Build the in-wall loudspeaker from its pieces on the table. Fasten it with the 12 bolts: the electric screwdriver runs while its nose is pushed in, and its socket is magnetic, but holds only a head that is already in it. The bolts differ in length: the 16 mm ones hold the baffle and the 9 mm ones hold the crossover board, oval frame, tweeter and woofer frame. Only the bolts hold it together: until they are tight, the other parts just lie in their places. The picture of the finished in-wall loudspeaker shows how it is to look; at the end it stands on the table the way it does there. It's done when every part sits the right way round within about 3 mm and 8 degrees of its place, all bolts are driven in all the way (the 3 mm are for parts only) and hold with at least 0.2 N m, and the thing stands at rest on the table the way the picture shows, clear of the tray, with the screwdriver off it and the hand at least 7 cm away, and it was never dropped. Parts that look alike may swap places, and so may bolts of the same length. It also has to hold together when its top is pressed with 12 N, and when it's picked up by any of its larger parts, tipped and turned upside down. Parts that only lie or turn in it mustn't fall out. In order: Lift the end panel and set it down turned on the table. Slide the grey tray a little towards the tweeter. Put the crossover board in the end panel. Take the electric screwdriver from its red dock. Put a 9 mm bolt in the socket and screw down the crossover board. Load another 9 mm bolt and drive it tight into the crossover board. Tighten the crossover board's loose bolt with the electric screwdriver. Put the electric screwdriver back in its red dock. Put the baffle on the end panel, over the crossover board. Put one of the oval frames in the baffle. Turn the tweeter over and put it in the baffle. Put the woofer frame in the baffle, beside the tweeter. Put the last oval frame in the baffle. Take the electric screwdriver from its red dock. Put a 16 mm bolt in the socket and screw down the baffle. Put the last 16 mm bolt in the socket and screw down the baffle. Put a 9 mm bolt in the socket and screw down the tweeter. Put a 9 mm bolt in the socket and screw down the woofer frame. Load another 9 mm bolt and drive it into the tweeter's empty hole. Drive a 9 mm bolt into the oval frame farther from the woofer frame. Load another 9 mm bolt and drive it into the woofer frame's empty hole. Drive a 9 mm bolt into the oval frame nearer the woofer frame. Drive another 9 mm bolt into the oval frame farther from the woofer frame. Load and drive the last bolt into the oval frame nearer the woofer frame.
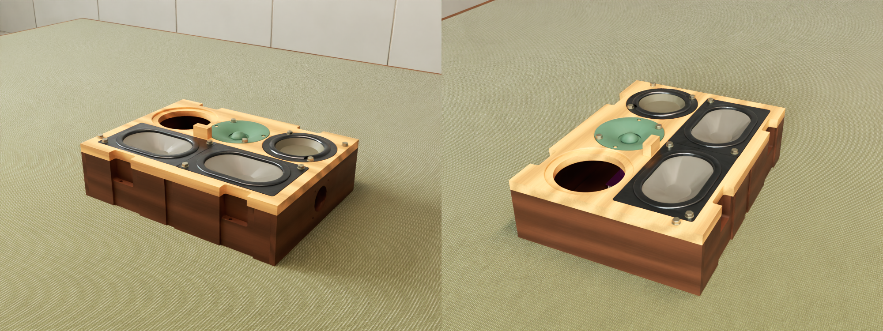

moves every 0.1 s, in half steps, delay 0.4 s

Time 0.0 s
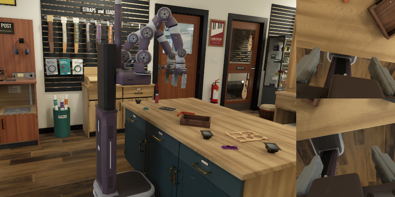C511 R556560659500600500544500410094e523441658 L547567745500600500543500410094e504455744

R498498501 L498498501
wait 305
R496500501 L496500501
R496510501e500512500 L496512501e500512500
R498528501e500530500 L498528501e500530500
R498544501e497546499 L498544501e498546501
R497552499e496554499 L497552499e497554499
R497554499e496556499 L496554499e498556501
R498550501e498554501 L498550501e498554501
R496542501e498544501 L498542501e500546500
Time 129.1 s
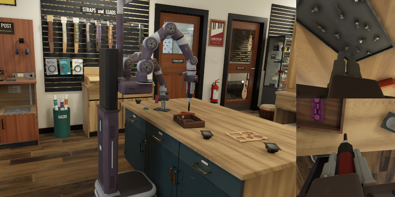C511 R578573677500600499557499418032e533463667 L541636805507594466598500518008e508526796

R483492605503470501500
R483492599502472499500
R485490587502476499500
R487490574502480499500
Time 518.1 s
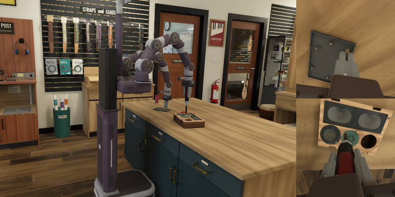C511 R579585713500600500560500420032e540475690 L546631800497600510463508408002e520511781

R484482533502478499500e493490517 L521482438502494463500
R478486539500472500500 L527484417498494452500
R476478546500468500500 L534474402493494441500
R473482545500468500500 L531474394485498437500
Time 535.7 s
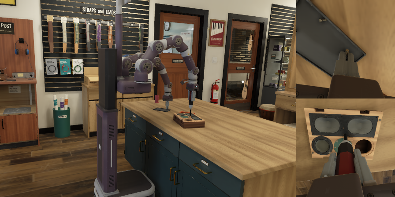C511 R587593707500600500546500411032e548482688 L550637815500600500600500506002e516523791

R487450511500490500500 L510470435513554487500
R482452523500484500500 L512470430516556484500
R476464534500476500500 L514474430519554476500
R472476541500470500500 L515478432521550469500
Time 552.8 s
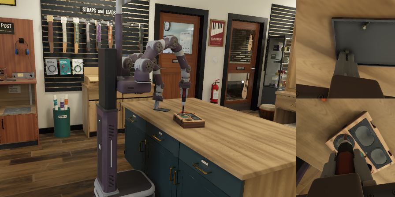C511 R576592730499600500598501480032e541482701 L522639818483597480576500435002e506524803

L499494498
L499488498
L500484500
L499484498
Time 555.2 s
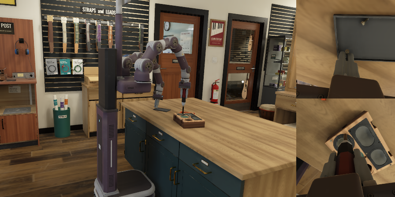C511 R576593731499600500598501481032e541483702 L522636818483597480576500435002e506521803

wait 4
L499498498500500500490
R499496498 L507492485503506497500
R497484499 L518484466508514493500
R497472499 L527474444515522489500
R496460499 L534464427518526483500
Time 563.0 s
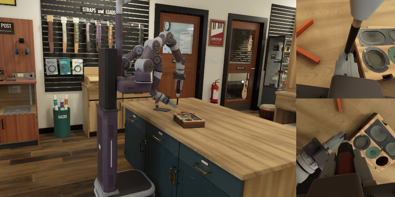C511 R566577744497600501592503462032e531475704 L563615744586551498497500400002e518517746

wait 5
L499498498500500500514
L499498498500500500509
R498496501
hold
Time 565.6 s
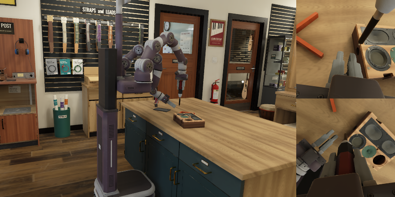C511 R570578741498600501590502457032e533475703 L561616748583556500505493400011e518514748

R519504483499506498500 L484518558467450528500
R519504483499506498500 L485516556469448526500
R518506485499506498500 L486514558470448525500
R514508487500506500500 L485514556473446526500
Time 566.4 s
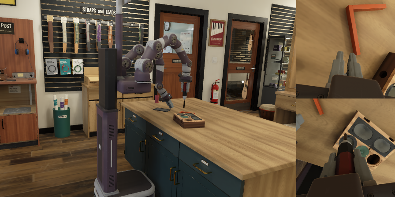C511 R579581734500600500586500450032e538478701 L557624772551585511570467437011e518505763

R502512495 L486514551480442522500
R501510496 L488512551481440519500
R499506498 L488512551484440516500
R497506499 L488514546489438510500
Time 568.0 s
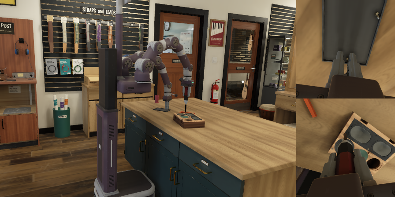C511 R581589733500600500585500447032e542483702 L549637810501600500553499585011e516520789

hold
hold
hold
hold
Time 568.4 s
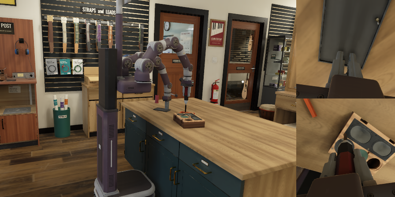C511 R581589733500600500585500447032e542483702 L549637811500600500547500588011e516522790

hold
hold
hold
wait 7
R496498495 L497500497
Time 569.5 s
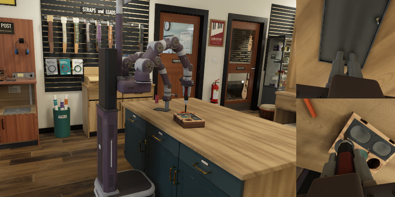C511 R581589733500600500585500447032e542483702 L549637811500600500547500588011e516522790

R493498492 L497504497
L497508497
R497496497 L499508498
R499498498 L499508498
R499502498 L499504498
R499502498
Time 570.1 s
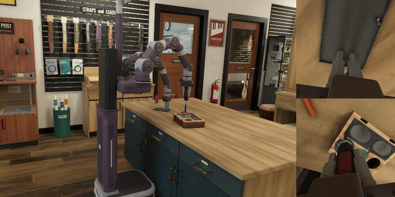C511 R581589732500600500585500447032e542483701 L548638811500600500547500588011e516522790

R497500499 L497498499
hold
R497498499
hold
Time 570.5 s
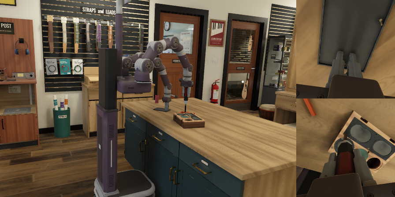C511 R581590732500600500585500447032e542483701 L549640811500600500547500588011e516524790

hold
hold
hold
R499498496 L499498498500500500497
R499500496 L499498498500500500508
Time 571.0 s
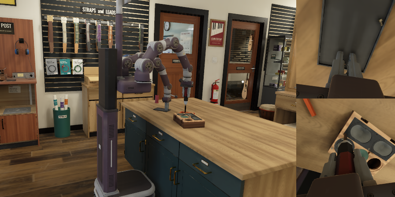C511 R581591732500600500585500447032e542483702 L548640811500600500547500588011e516524790

R497504499 L499498498500500500497
R497504499 L497498499500500500497
R497504499
R499506496
R499508498
hold
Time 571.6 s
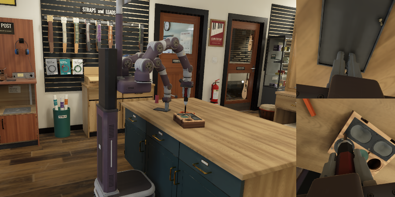C511 R581591732500600500585500447032e542484702 L549640811500600500547500588009e516524790

hold
hold
hold
hold
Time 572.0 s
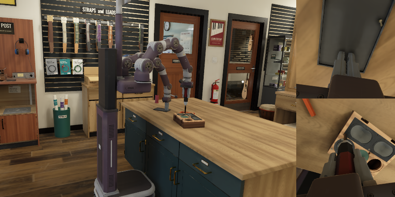C511 R581592732500600500585500447032e543485702 L548640811500600500547500588006e516524790

hold
R497506497
L499492498
L496480501500504500500
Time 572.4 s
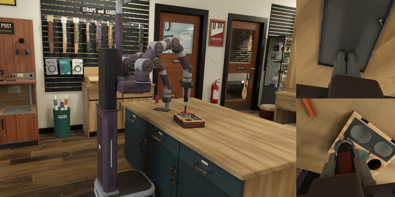C511 R581592732500600500585500447032e543485702 L548640811500600500547500588006e516524790

L493474504500512500500
L489480512500524500500
L484492516500534500500
L481496519500540500500
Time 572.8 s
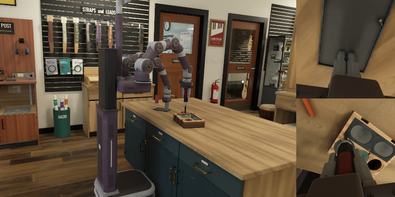C511 R581593732500600500585500447032e543485702 L548640811500600500547500588006e516524790

R499506498 L480498522500540500500
L483500518500536500500
L486506513500526500500
L491514505502514499500
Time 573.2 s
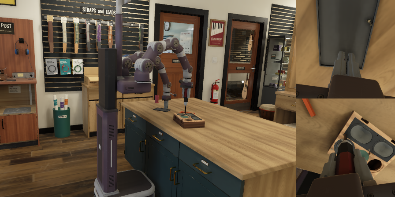C511 R581593732500600500585500447032e543485702 L546636813500600500560500580006e515521791

L496516501502506499500
L499510498
L499504498500500500505
R497506497 L499500498
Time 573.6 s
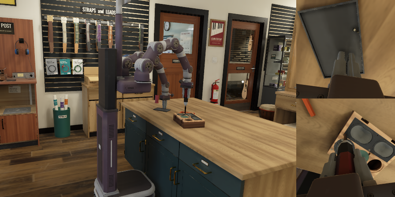C511 R581593732500600500585500447032e543485702 L543637817500600499578500562006e513521794

hold
hold
hold
hold
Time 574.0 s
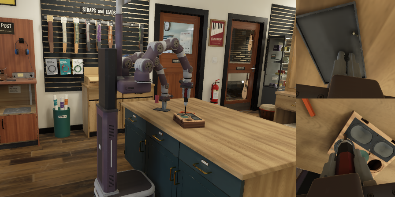C511 R581593732500600500585500447032e543485702 L542639818500600500580500560011e513523794

hold
hold
hold
R499506498 L499494498
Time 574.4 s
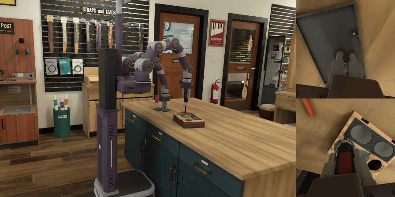C511 R581593732500600500585499447032e543485702 L542639818500600500580500560011e513523794

L499488498
L499484498
L499484498
L500488500
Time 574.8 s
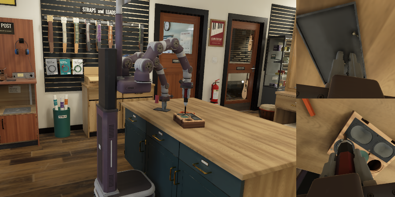C511 R581593732500600500585499448032e543485702 L542639818500600500580500560011e513523794

hold
hold
hold
hold
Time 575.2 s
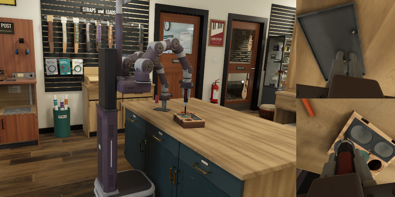C511 R581593732500600500585500447032e543485702 L543637818500600500580500560011e512521794

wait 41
R497494497 L502498493497496497497
R497474497502500499500 L508498487490490491500
R490454497502498499500 L513498483484484484500
R479434501500496500500 L516496480478480480503
R465430502500492500500 L516494480478480480500
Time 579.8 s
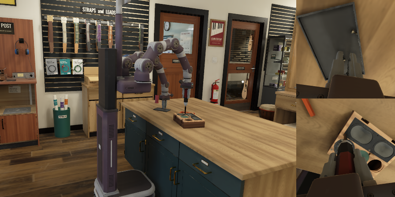C511 R581593732500600499585500447032e543485702 L543636818500600500580500560011e512521794

R459432503500488500500 L514494485483484482500
R458440502501488502500 L509498489490490489500
R465450502501490502500
R473460501499492503500
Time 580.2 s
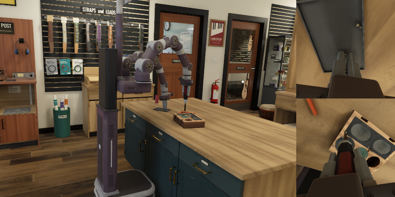C511 R579586732500600500586500448032e539479700 L545637815510599490573500568009e511521796

R479470501498494501500
R485478501
L499496498
hold
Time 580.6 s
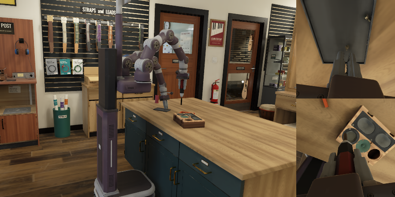C511 R571574733500600501589500455032e531470697 L547636812519597483568500574009e509522798

hold
hold
hold
R497496497
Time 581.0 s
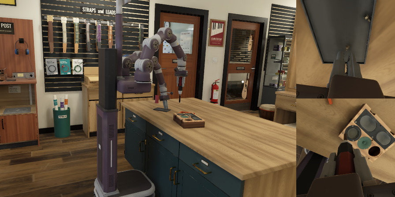C511 R568569733500600500591500458032e529468696 L548636812519597483568500574009e509522798

hold
hold
hold
hold
hold
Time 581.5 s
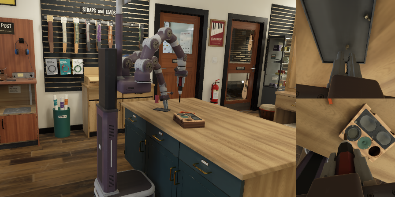C511 R568570733500600500591500458032e529468696 L548636812519597483568500574009e509522798

L497500499
L497506497
L499508496
L499510498
L499508498
L497506499
L499502498
hold
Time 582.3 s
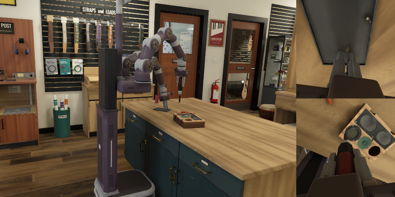C511 R568570733500600500591500458032e529468696 L548638812519597483568500574009e509523798

hold
hold
hold
L499498498499500498497
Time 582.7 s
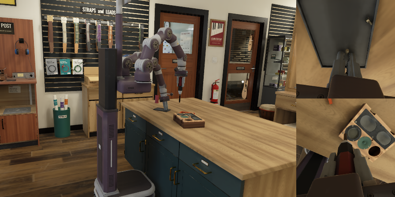C511 R568570733500600500591500458032e529468696 L548639812519597483568500574009e509524798

hold
L499498498500500500497
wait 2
L499498498500500500508
hold
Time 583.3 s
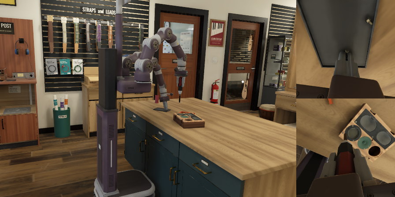C511 R568570733500600500591500458032e529468696 L548639812520597483568500574002e509524798

L497496499
L497492499
L499486498
L499484498
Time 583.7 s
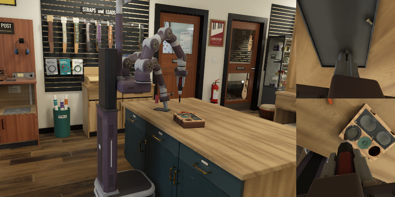C511 R568570733500600500591500458032e529468696 L548639812519597483568500574002e509524798

L497486499
L497488499
hold
hold
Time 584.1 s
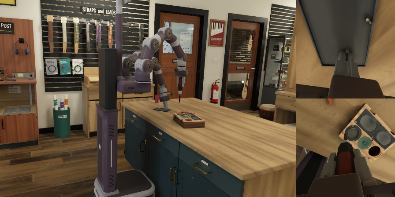C511 R568570733500600500591500458032e529468696 L548638812519597483568500574002e509523798

hold
hold
hold
hold
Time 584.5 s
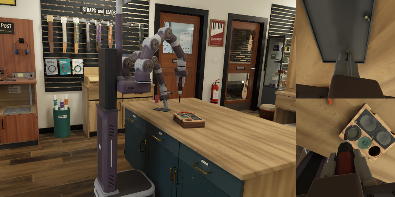C511 R568570733500600500591500458032e529468696 L548636812519597483568500574002e509521798

L499496496500502500490
R499500503502496499500 L499492490504512499500
R496502508502494499500 L502488480512524498500
R497504510500494500500 L503486472516538499500
R497504510500492500500 L503482465522548501500
R497506510500492500500 L503480461523554500500
R494506508502494499500 L505478458523558500500
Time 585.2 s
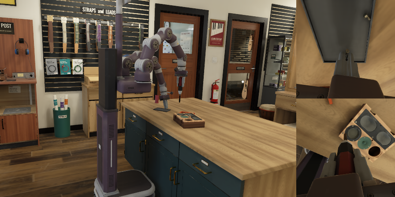C511 R568570733500600500591500458032e529468696 L548636812519597482569500573002e509521797

R496506506502494499500 L503478461527562504500
R495506504 L502478461530564507500
R497502503500498500500 L507480458528562501500
R498500501 L513480451521558493500
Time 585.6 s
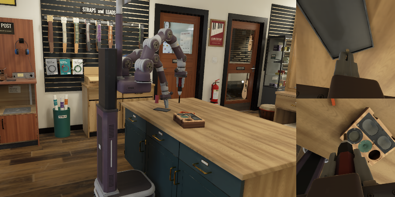C511 R568571736500600500593500463032e529470698 L548633807516598490587491549002e512515790

L515482446518554485500
R497498499 L515482440520554478500
L516484435523554473500
R499498498 L515484433524552471500
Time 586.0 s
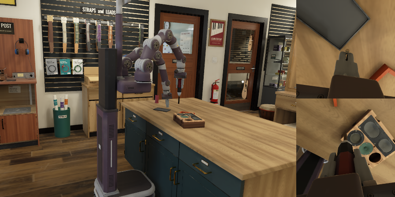C511 R567573738500600500594500466032e530471700 L549629798512599504599488504002e516508781

R499498498 L517484433524552471500
L517484433526552470500
L518484435528552469500
R498498501 L515482433528550469500
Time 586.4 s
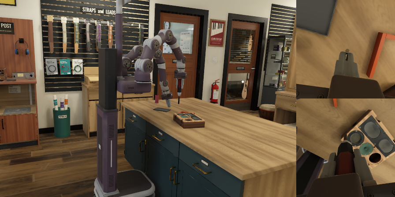C511 R567574738500600500594500466032e530471700 L553625785530595512588477458002e517504771

L517482433529548469500
L517484431531548468500
L515484432531546468500
R497498499 L515482432531544466500
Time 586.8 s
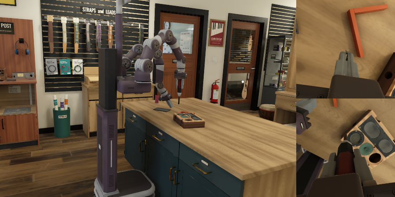C511 R567574738500600500594500466032e530471700 L557622771554583512560473424002e517505762

L513484440526536470500
R497498499 L510488450523530473500
L509490463518522479500
L504494473512514485500
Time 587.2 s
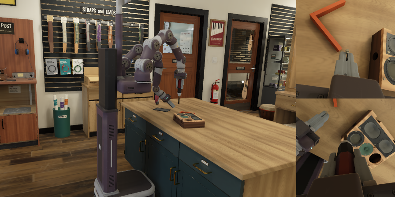C511 R567574738500600500594500466032e530471700 L561619757574567507525483405002e517511753

L501496485506508492500
L500498494503504497500
hold
hold
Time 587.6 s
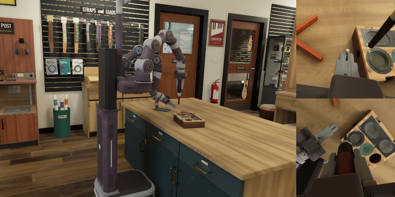C511 R567575738500600501594500466032e530472700 L563616747585552500502496400002e517518747

hold
hold
hold
hold
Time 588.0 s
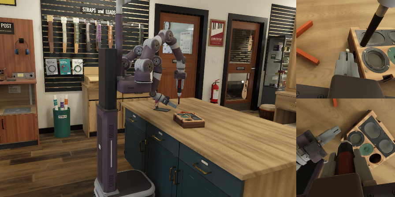C511 R567575738500600501594500466032e530472700 L564616744588548497497500400002e517519746

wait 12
R498496501500498500500
R496496508500492500500
R493498517501484502500
R489498523501480502500
R489500523499480503500
R492500520500484500500
R494500513500488500500
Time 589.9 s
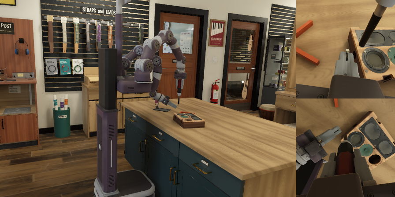C511 R567575739500600501595500470032e530472701 L564616744588548497497500400002e517519746

R496500506 L497496499
R498500501
hold
hold
